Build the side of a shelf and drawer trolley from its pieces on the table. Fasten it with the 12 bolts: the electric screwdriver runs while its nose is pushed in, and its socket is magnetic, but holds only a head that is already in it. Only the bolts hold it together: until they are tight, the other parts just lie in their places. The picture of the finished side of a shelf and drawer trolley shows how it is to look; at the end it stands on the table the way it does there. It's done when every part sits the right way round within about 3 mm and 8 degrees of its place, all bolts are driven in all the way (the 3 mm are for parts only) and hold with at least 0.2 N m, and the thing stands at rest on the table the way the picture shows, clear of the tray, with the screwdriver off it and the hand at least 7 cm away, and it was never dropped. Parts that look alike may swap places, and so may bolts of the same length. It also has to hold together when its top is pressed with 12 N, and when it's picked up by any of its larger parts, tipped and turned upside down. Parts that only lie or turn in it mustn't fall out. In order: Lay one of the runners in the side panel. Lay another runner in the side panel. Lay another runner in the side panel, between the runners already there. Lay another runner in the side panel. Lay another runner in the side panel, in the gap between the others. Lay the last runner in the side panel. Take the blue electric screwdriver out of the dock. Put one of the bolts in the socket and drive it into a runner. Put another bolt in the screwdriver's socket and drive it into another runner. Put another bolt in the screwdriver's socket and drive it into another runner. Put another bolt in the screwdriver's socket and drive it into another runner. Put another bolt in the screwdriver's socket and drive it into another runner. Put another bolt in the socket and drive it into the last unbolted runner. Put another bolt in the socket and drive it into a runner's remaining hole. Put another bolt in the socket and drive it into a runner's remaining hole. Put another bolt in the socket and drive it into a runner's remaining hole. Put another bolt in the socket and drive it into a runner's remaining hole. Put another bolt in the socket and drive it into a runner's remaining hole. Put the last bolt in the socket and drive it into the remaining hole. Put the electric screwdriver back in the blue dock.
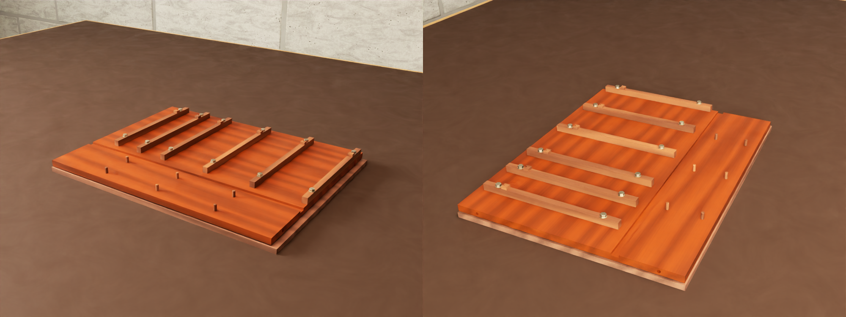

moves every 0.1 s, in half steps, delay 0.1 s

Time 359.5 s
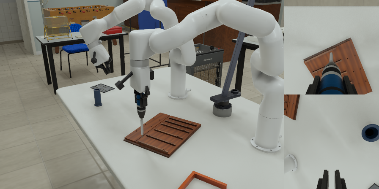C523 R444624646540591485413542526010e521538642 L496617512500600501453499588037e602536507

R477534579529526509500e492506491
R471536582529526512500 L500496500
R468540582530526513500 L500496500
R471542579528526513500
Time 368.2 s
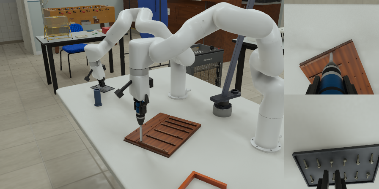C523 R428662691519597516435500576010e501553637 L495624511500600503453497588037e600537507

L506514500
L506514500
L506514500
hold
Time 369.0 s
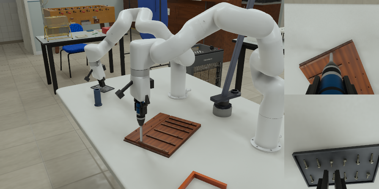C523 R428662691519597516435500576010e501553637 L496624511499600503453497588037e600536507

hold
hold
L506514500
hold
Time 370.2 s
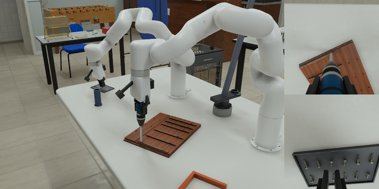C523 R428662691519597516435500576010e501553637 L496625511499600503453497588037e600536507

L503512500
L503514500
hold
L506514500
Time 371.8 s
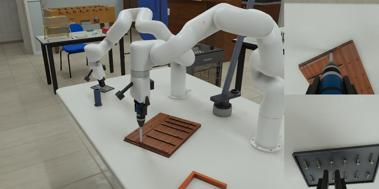C523 R428662691519597516435500576010e501553637 L496626511499600503453496588037e600536507

hold
hold
L506516500
hold
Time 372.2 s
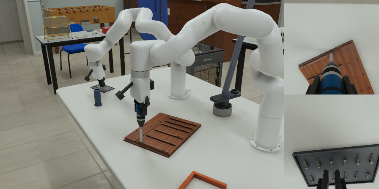C523 R428662691519597516435500576010e501553637 L496626511499600503453497588037e600536507

hold
hold
hold
L504516499
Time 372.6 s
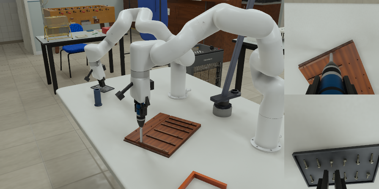C523 R428662691519597516435500576010e501553637 L496626511499600503453496588037e600536507

hold
hold
L506514500
hold
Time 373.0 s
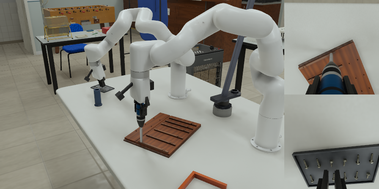C523 R428662691519597516435500576010e501553637 L496626511499600503452497588037e600537506

hold
hold
hold
hold
hold
L506516500
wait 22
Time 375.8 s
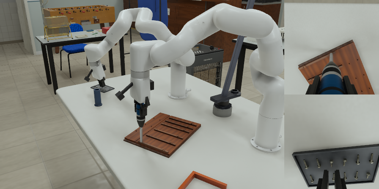C523 R428662691519597516435500576010e501553637 L496626511499600503453497588037e600537507

hold
hold
hold
hold
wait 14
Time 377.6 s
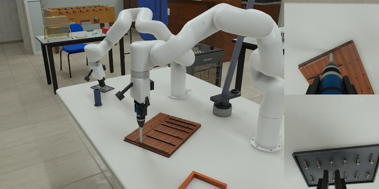C523 R428662691519597516435500576010e501553637 L496626511499600503453497588037e600537507

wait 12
R500502500
R499508498
R499512498497500500500
R499510498
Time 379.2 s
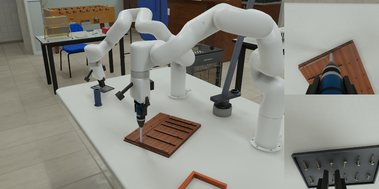C523 R428663690519597516435500576010e501553637 L496626511499600503453497588037e600537507

R500508503500500500500
R500508500
R501508502
R500504500
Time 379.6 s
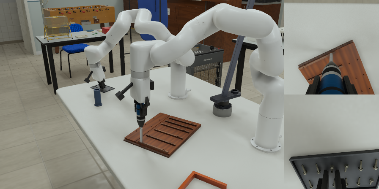C523 R428665691519597516435500576010e499554637 L496626511499600503453497588037e600537507

R502506499
hold
R500504500
R500504500
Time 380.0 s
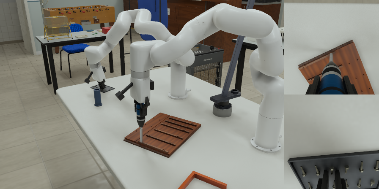C523 R428666690519597516435500576010e499555637 L496626511499600503453497588037e600537507

R500504500
R500500500 L500498500500500500500
hold
hold
hold
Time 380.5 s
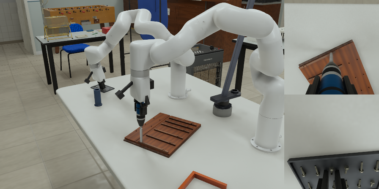C523 R428666690519597516435500576010e499555637 L496626511499600503453497588037e600536507

hold
hold
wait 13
R500500500500500500490
hold
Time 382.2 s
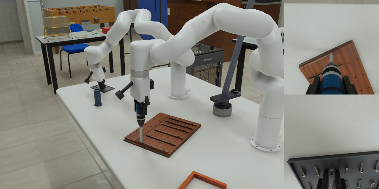C523 R428666690519597516435500576010e499555637 L496625511499600503453497588037e600536507

hold
hold
hold
hold
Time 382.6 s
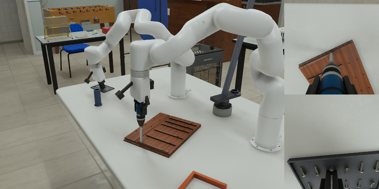C523 R428666690519597516435500576002e499555637 L496625511499600503453497588037e600536507

hold
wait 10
R502486499
R503466500
R504446489496494498500
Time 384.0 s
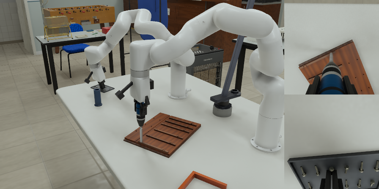C523 R428665690519597516435501576002e500554637 L496625511499600503453497588037e600536507

R510438475491486492500
R514432456486478491500
R522432443482474489500
R528434435479472489500
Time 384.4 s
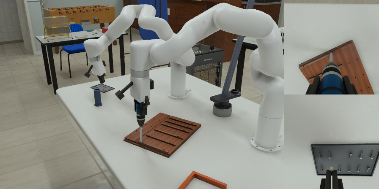C523 R431650684521597511426509567002e509545640 L496625511499600503453497588037e600537507

R528438432479472489500
R527438428479472489500
R527438425479472489500
R530446423478472490500
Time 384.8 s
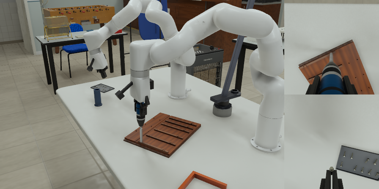C523 R436639671526597502416521551002e516540642 L496625511499600503453497588037e600537507

R530456423476472491500
R532464416475470490500
R537470414476470491500
R538484413475472493500
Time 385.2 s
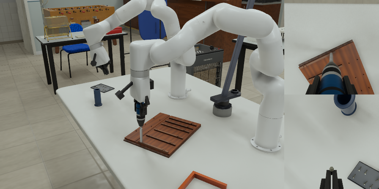C523 R442629655532595493410532528002e523536644 L496625511499600503453497588037e600536507

R538494410475474496500
R537502406475474496500
R535502410476474497500
R537502412476474497500
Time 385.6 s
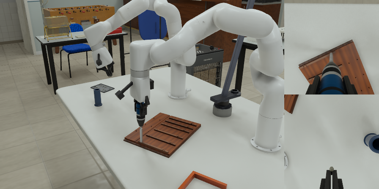C523 R451627633538591482408539500002e528534644 L496625511499600503453497588037e600536507

R537502412475474498500
R534506414473476500500
R532510416473476500500
R537518412473476500500
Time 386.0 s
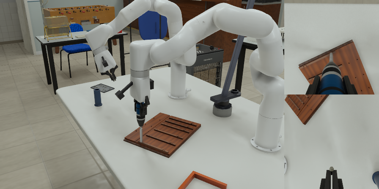C523 R458627617542587475410537478002e530533644 L496625511499600503453497588037e600536507

R541522413473476500500
R538526416472478501500e498504480
R535532416471478504500
R535536416471478504500
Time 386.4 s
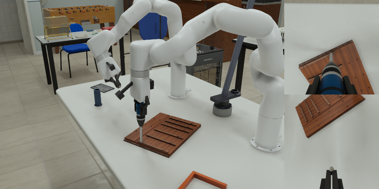C523 R466631598548581466416531455002e529534641 L496625511499600503453497588037e600536507

R534536417471478504500
R535536416471480504500
R535536419471480504500
R534538417473482505500
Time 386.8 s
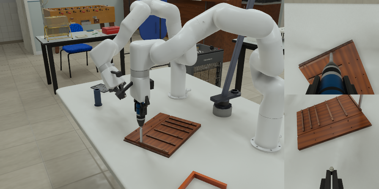C523 R473639581552575459424518437002e527536635 L496625511499600503453497588037e600536507

R538540416473484505500
R545536415478488506500
R555532417487492503500
R564526422493496504500
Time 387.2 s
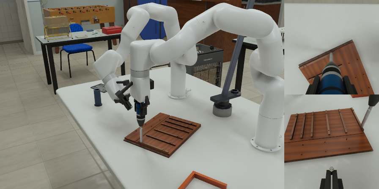C523 R481647563555568452433503426002e523540629 L496625511499600503453497588037e600536507

R568528429e519504473
R552532447498502501500
R536542463
R521542479
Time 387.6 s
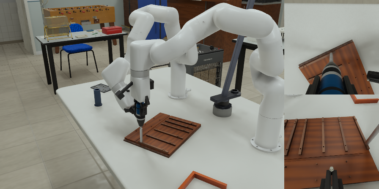C523 R494653547556567451434499424002e525541623 L496625511499600503453497588037e600536507

R514532485
R506520495
hold
R500502500
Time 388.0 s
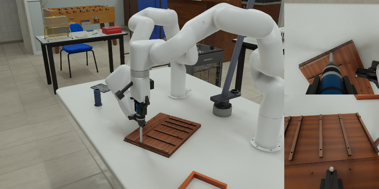C523 R498660544555567451434499425002e524544619 L496625511499600503453497588037e600536507

R500500500
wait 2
R500500500
R500504500
R500508500
R500510500
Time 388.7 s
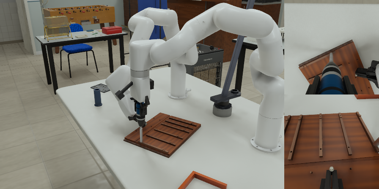C523 R498661544555567451434499425002e524544619 L496625511499600503453497588037e600536507

R500510500
R500510500
R500514500
hold
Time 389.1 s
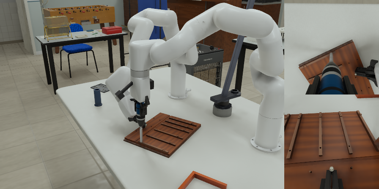C523 R498662544556567451434499425002e523545619 L496625511499600503453497588037e600536507

hold
R500512500
hold
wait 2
Re485502510
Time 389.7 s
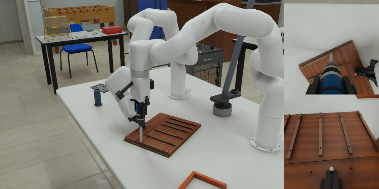C523 R498662544556567451434499425002e523545619 L496625511499600503453497588037e600536507

hold
R500510500 L500502500
L499498498
R500508500 L499490498
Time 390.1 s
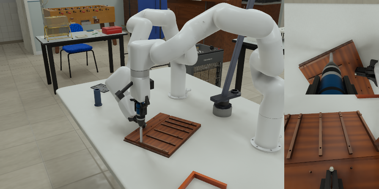C523 R498662544556567451434499425002e521545620 L496625511499600503453497588037e600536507

L497482500
L497464500
L497444500
L500452500
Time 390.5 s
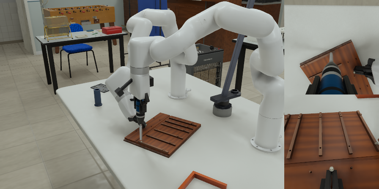C523 R498662544556567451434499425002e521545620 L495621511499600503453496588037e600536507

L500476500
hold
hold
hold
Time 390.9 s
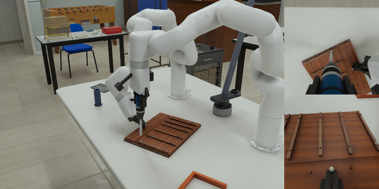C523 R498662544556567451434499425002e521545620 L495616511499600503453497588037e602536507

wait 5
R500498500 L500484506
R498478501 L499462514
R494450505499500498500 L497436524
R484426509495500494500 L494416529
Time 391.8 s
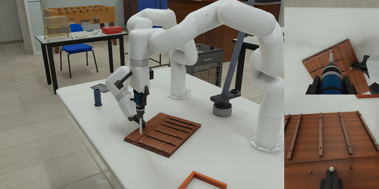C523 R498659544556567450434499425002e523542623 L495611513499600503453496588037e602535507

R472428519490500485500 L492410539499500498500
R457436530480500477500 L490410552
R450448537476500473500 L486426569497500497500
R450456537478498472500 L479444582
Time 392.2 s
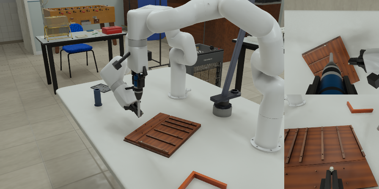C523 R491644549562555444433499425002e520542628 L493593522499600503453497588037e599537509

R459464529482498476500 L478464596
R469476522485500483500 L481484602
R484486512491500489500 L483498595497500500500
R493494504 L485510585
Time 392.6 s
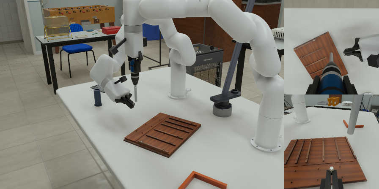C523 R483638555568540439433499425002e514545629 L490587539500600502452498588037e592541514

L489518566
R500500500 L493524538
L497520518
hold
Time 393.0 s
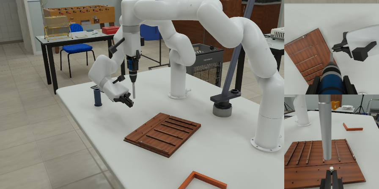C523 R482637555569538438434500425002e512546630 L487590553500600500452500588037e586546519

L501500502
hold
hold
L500498500
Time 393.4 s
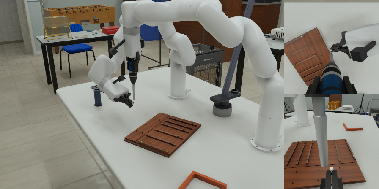C523 R482637555569538438434499425002e513546630 L487592554500600501452499588037e587546519

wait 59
L497498497
L491500492503500500500
L487500488
L491502489
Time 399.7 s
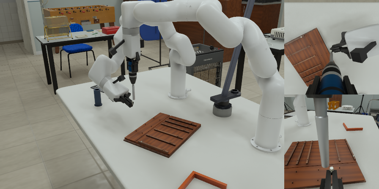C523 R482637555569538438434499425002e513546630 L487592554500600501453499588037e586546519

L496500495
hold
hold
hold
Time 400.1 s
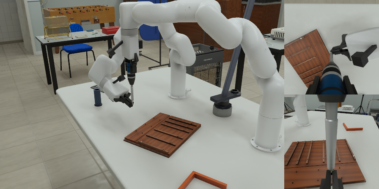C523 R482637555569538438434499425002e513546630 L485593552500600502452498588037e585547518

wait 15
L500500500
L500502500
L500504500
L500502500
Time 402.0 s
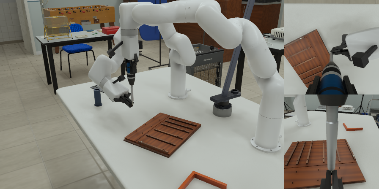C523 R482637555569538438434499425002e513546630 L485593552500600502452498588037e585547518

L500502500500502500500
L500500500500514500500
R500498500 L500500500500528500500
L500498500500536500500
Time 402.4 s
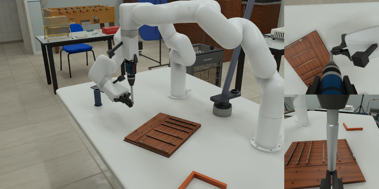C523 R482637555569538438434500425002e513546630 L485594552500600502462498592037e585547518

L500498500500538500500
L500500500500540500500
L500500500500538500500
L498500501500538500500
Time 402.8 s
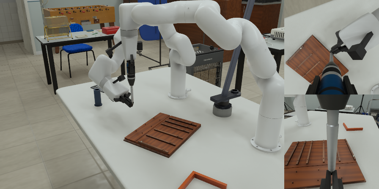C523 R482637555569538438434500425002e513546630 L485594552500600502486498599037e585547518

L498498501500538500500
L498496501502540499500
L498496501502540499500
L498498501500538500500
